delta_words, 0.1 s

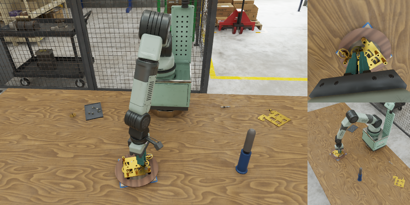R -74 756 669, 1 100 2, -36 2 -93, 10. Camera 806, -2 57 82, 100 3 0

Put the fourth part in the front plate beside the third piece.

R up 7 tipaway 0
